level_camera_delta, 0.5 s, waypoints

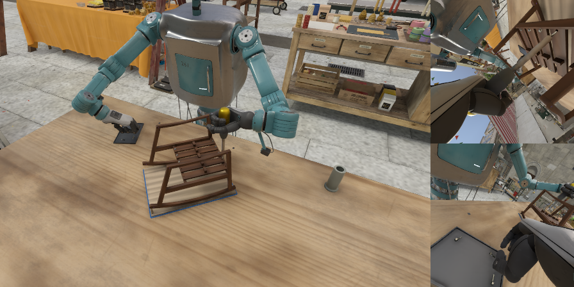R -356 645 820, 12 98 16, 99 -10 -13, 1, tips 18 35 106, 18 59 108, 6 43 74. L -22 408 560, -92 3 -39, 40 1 -92, 0, tips 35 -63 103, 20 -36 70, 5 -35 68. Base. Camera 678, 1 65 76, 100 -1 0

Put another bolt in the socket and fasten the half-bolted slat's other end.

R500500500500500500499t500500500i500500500m500500500 L498501502500499500500t499499500i502490486m499489490 B500500500
